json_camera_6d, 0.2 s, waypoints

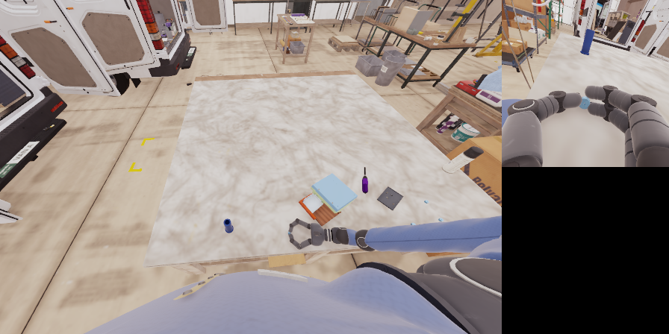R 206 355 903, -94 7 34, 9 -89 44, 6, tips 0 -17 158, 15 8 158, -15 15 160. Base. Head -4 51. Camera 951, -1 -62 -78
{"arm": {"position": [0.206, 0.355, 0.903], "rotation": [-0.338, -0.448, -0.828, 0.093, -0.891, 0.444], "gripper": 0.006, "thumb": [0.000, -0.017, 0.158], "index": [0.015, 0.008, 0.158], "middle": [-0.015, 0.015, 0.160]}, "base": [0.000, 0.000, 0.000], "head": [-0.066, 0.896]}

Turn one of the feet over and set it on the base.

{"arm": {"position": [0.206, 0.355, 0.902], "rotation": [-0.253, -0.459, -0.852, 0.116, -0.888, 0.444], "gripper": 0.000, "thumb": [0.000, -0.013, 0.156], "index": [0.015, 0.008, 0.158], "middle": [-0.015, 0.007, 0.157]}, "base": [0.000, 0.000, 0.000], "head": [-0.065, 0.896]}
